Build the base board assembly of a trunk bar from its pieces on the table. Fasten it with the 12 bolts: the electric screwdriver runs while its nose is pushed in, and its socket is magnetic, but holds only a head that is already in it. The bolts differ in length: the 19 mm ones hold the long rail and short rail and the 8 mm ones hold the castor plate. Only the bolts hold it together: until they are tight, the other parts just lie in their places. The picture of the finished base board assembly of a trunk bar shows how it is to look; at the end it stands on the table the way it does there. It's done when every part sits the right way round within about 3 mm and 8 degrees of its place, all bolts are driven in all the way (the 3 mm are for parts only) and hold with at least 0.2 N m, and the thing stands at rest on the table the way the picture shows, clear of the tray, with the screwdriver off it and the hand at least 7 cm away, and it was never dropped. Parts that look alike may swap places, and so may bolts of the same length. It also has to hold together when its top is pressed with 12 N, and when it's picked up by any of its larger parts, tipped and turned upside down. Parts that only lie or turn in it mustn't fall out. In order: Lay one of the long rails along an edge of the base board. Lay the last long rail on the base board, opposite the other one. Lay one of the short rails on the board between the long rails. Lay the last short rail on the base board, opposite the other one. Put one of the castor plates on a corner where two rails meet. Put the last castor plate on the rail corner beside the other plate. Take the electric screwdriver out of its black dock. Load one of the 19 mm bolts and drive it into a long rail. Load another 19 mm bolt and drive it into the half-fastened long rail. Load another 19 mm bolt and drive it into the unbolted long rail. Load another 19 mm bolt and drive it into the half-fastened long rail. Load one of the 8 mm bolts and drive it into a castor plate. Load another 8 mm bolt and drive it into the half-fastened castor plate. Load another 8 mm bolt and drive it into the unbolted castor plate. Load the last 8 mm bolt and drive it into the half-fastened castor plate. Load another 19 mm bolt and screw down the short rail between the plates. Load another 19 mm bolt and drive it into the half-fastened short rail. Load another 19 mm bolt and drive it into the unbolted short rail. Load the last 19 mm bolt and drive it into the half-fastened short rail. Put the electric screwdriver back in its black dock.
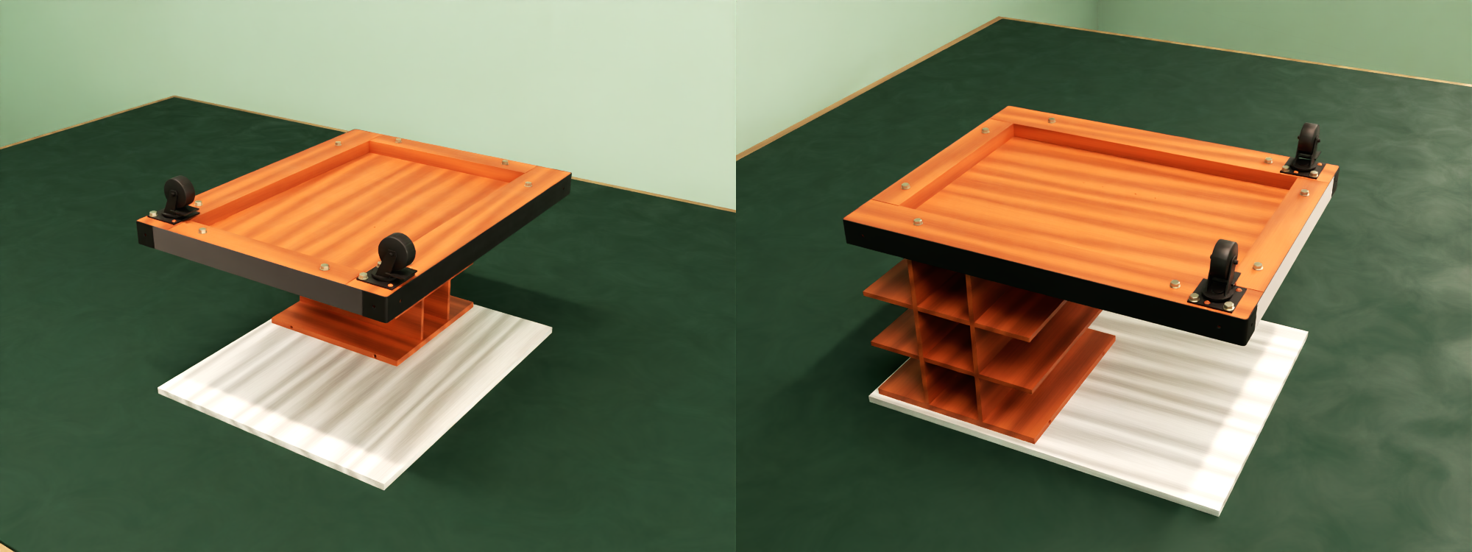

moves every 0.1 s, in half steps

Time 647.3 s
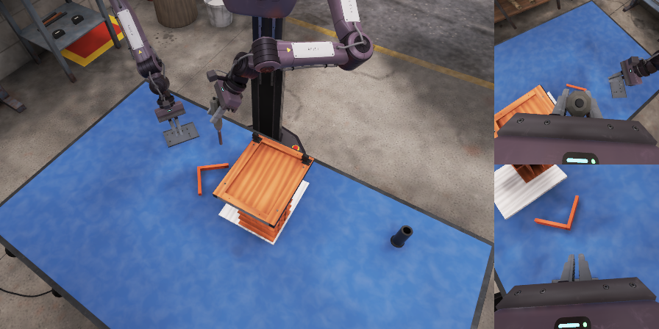C556 R411771472522588458410501457007e372650541 L458706438444581482470501595029e569665466

R436544560549502525500 L595468533
R438544559547502523500e517508443 L597480533
R443544552542502521500 L597492533
R454544541535500517500 L589506531
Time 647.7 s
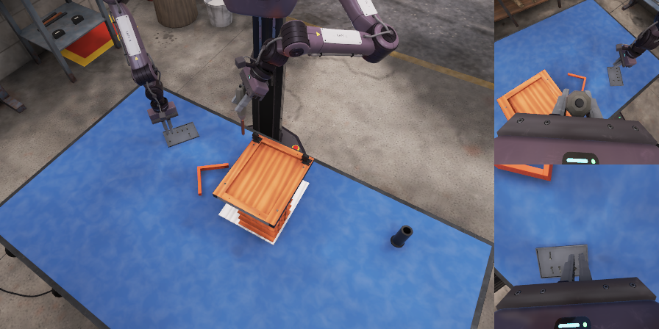C556 R397781485505599490409500458007e375651532 L479701445444581482470501595029e588663473

R475546526522500511500 L572522526
R490544512511500505500 L551536517
R496538507 L528546511
R499526502 L511548505
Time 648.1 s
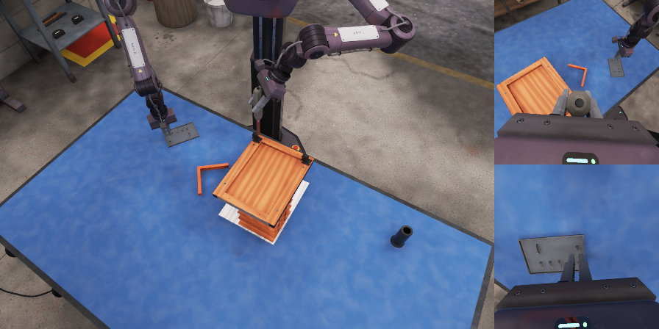C556 R394791488501600501409501458007e380657526 L490709448443580482470500595029e600663482

R500514500 L502536501
R500506500 L502522501
L501510502
L503504503
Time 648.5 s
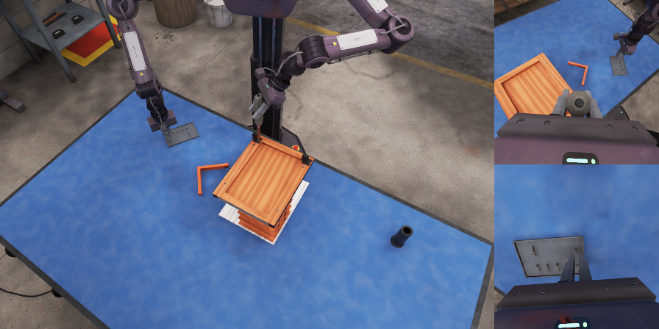C556 R393793488500600501409501458007e381659525 L490715448444581482470500595029e600665483

R503498503
hold
hold
hold
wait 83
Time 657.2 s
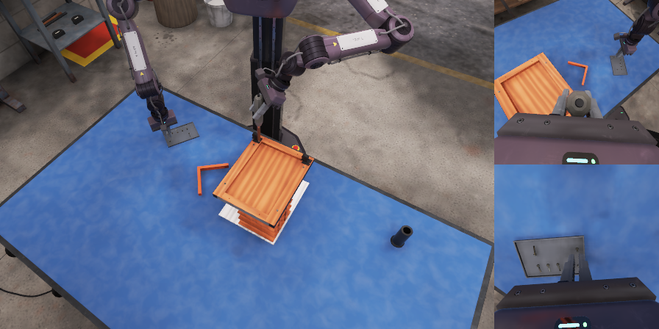C556 R393793488500600501409501458007e381659525 L490715448444581482470500595029e600665484

L501502504
L501510504
L501512504
L501506502
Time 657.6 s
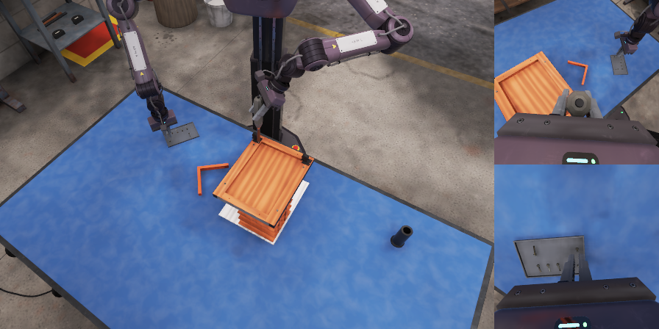C556 R393793488500600501409501458007e381659525 L490718448444581482470500595029e600666484

L503502503
L503502503
L503502505
L503500505
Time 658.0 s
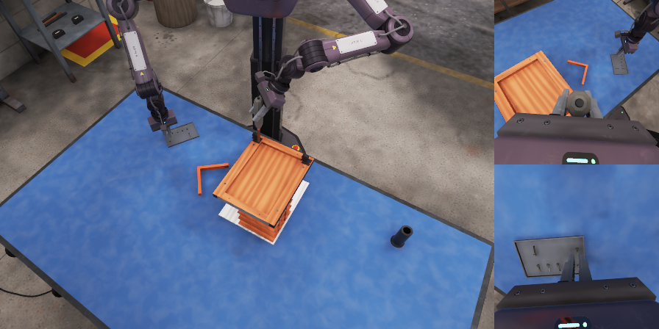C556 R393793488500600501409501458007e381659525 L490719449444581482470501595029e601666484

L503498505
L501498504
L498498501
L498498499
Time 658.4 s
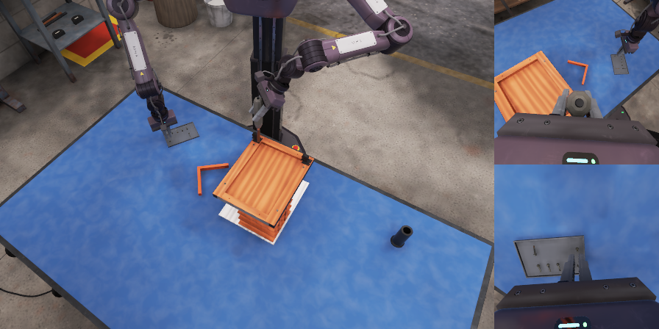C556 R393793488500600501409501458007e381659525 L490719449444581482470501595029e600666484

L502498499502500501500
L506496500
hold
L505498506
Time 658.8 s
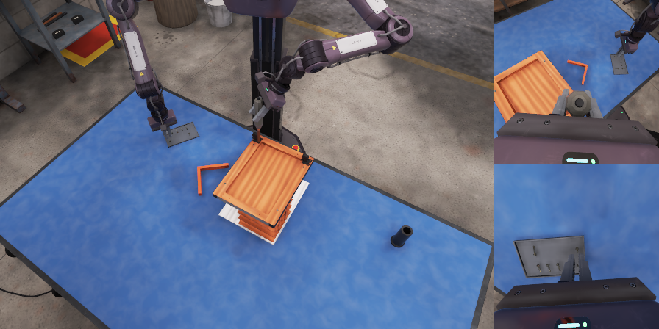C556 R393793488500600501409501458007e381659525 L490719448444581482470500595029e600666484

hold
L501500504
hold
hold
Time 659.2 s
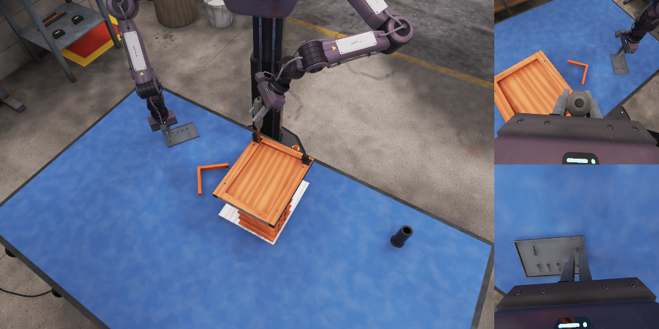C556 R393793488500600501409501458007e381659525 L490719448444581482470500595029e601666485

hold
hold
hold
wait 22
L501500502
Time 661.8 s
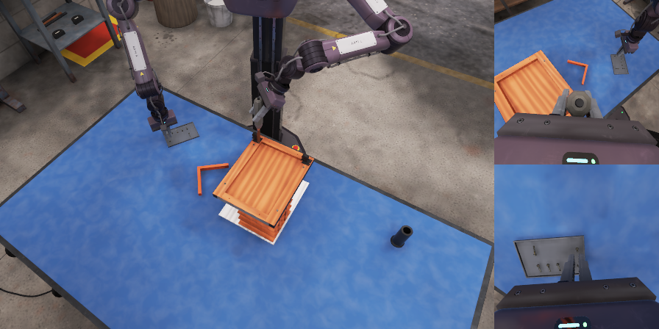C556 R393793488500600501409501458007e381659525 L490719448444581482470500595029e600666485

L501508502
L503514503
L503518503
hold
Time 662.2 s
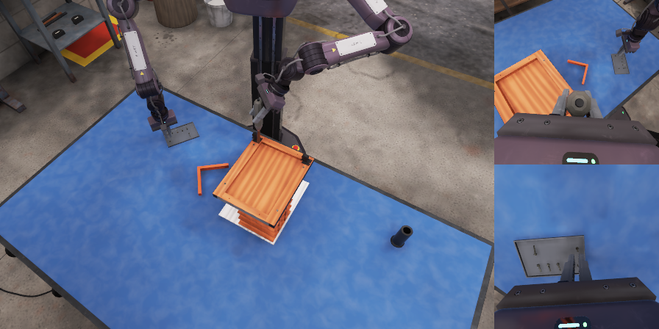C556 R393793489500600501409501458007e381659525 L490721448444581482470501595029e600667485

L503510503
L503508503
hold
L503510503
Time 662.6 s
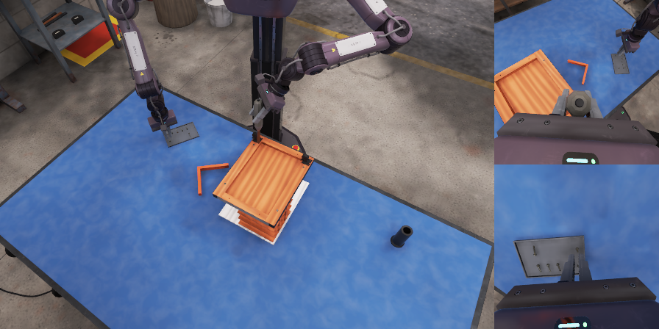C556 R393793488500600501409501458007e381659525 L490721448444581482470500595029e600667485

hold
hold
hold
hold
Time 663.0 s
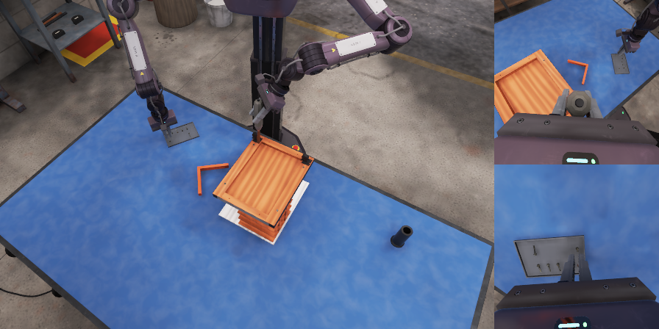C556 R393793488500600501409501458007e381659525 L490721448444581482470501595029e600667485

Le494514507
hold
hold
hold
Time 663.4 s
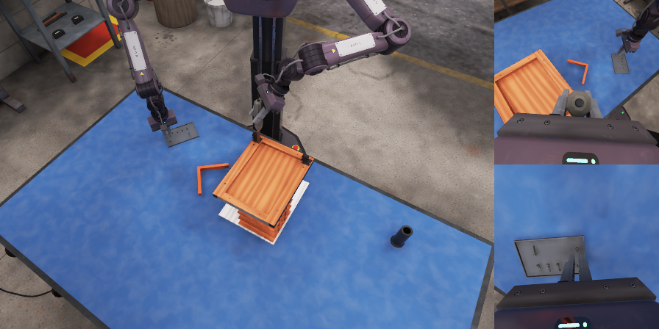C556 R393793488500600501409501458007e381659525 L490721448444581482470500595029e600668486

hold
hold
hold
hold
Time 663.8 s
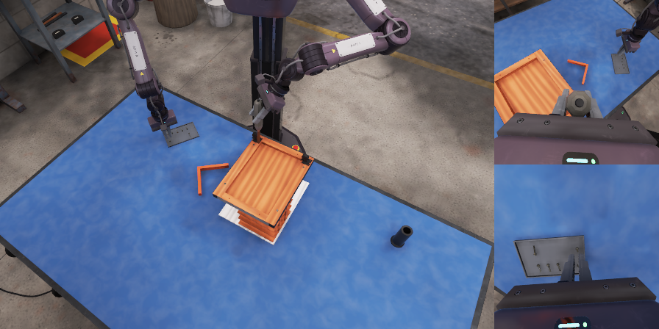C556 R393793488500600501409501458007e381659525 L490721448444581482470500595029e600668486

hold
hold
hold
hold
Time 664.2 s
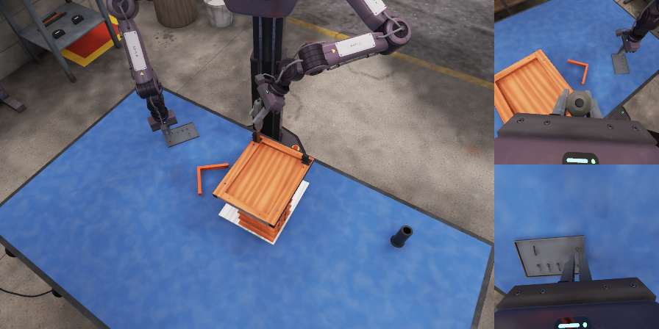C556 R393793488500600501409501458007e381659525 L490721448444581482470500595029e600668486

hold
hold
hold
hold
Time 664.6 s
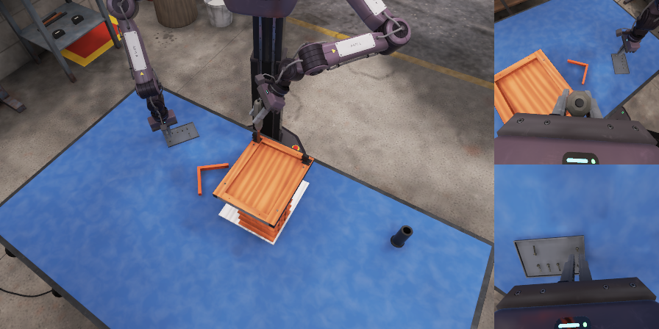C556 R393793488500600501409501458007e381659525 L490721448444581482470500595029e600668486

hold
L503508503
hold
R500500500
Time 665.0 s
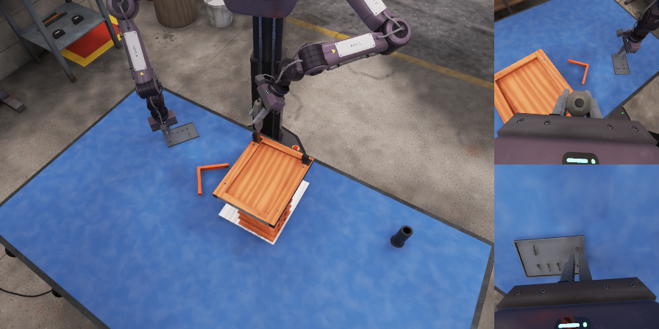C556 R393793488500600501409501458007e381659525 L490721448444581482469500595029e600669486

R500508500
R501516502
R501522502 L503508503
R501524502
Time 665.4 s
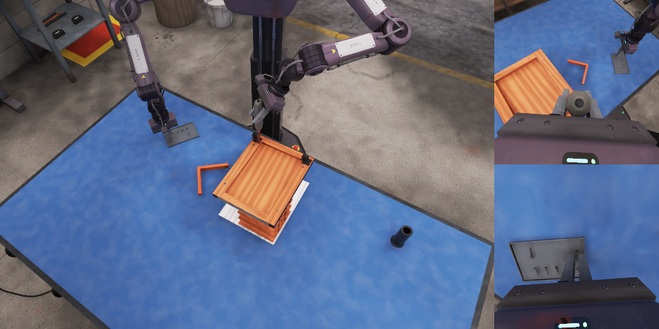C556 R393797488501600501409501458007e382661524 L490721448444581482470500595029e600669486

R499516502 L503510503
R500506500
R502502501
hold
R501502502
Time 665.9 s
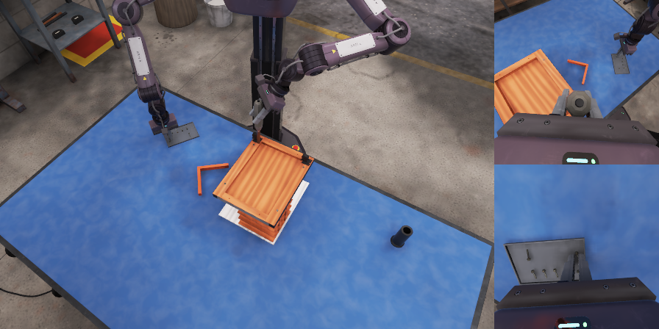C556 R393799488500600501409501458007e384663523 L490722448443580482470500595029e600669486

hold
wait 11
R501502502500500500497
hold
hold
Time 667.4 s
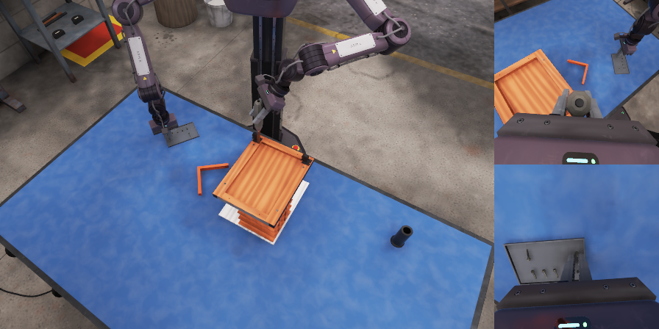C556 R393799488500600500409500458007e383663523 L490722448443580482470500595029e600669486

hold
hold
hold
hold
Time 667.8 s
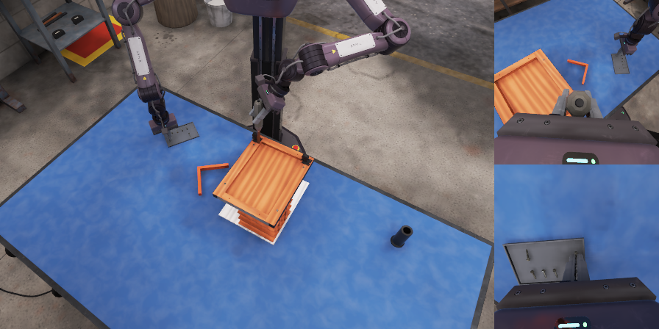C556 R393799488500600500409500458002e383663523 L490722448443581482470500595029e600669486

hold
R503500503
R503496503
R501490502
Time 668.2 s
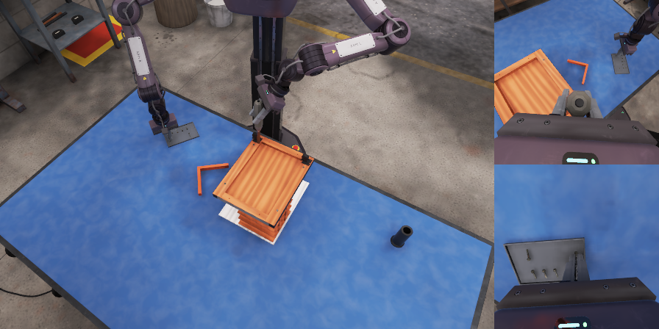C556 R393799489500600501409500458002e383663523 L490722448444581482470500595029e600669486

R500480500
R502476501
R500474500
R500478500
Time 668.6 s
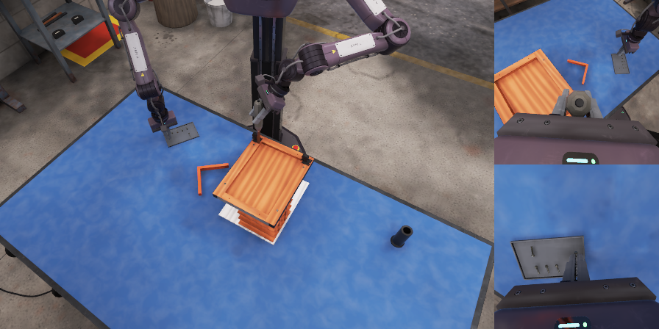C556 R393794488500600500409500458002e381659525 L490722448444581482470500595029e600669486

hold
hold
hold
hold
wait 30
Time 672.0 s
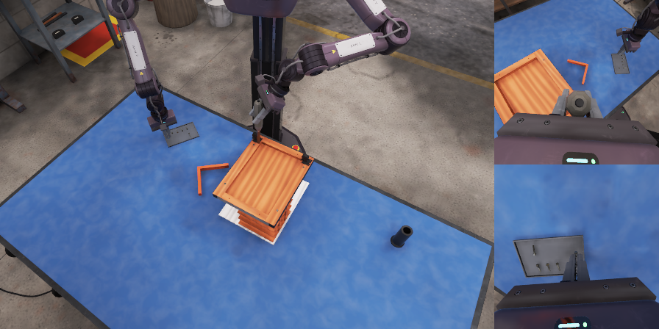C556 R393793488500600501409501458002e380659525 L490722448444581482470500595029e600669486

R501490502 L503502503
R502478501 L503490503
R505462497498500499500 L503472503
R511446493492500498500 L501450502
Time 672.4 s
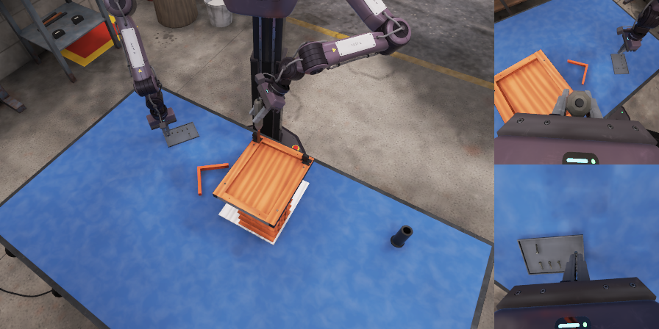C556 R393788488501600500409501458002e378656527 L490719448444581482470500595029e600668485

R530440476482500490500 L502436501
R550442459469500484500 L498436501
R564446446460498480500 L477440493495498503500
R572446436455498476500 L453444482493494504500
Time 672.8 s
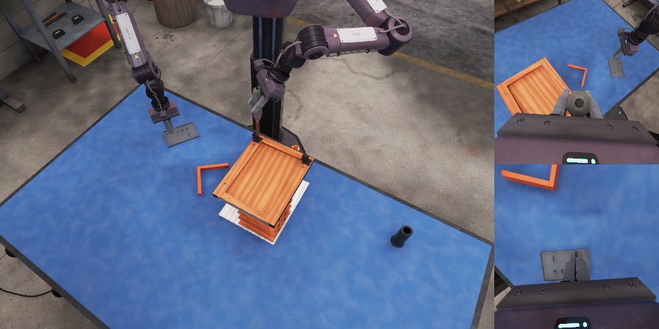C556 R403776479511597479410501457002e373649536 L488706447443580481470501595029e597665480

R575448433453498475500 L433452473491492503500
R577448433451498475500e498504514 L422462468490492505500
R579450432449498474500 L416474468493494504500
R583456433447498474500 L414484472
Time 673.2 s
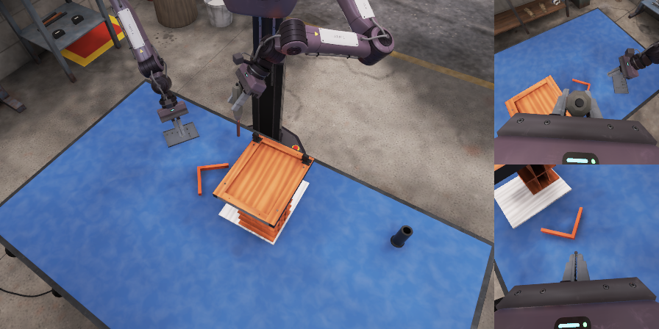C556 R420764464528580447410502456002e372650540 L471698440442577473464506593029e581667471

R583462433447498474500 L415498477500502500500
R583466433447498474500 L417514479505506497500
R583470433445500473500 L426524482509508497500
R580476436447500476500 L439528486509508497500
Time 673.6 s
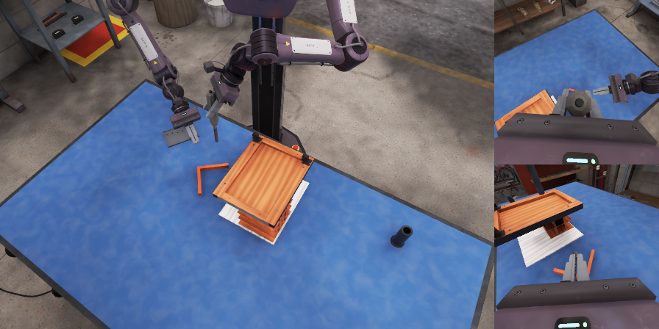C556 R437757449541547422411502454002e379663536 L452700435443579478468503595029e562666465

R571482446456500480500 L462532493507506496500
R555488456469500486500 L484532497
R540494466481500492500 L498530501502500501500
R527500473 L503526505502500501500
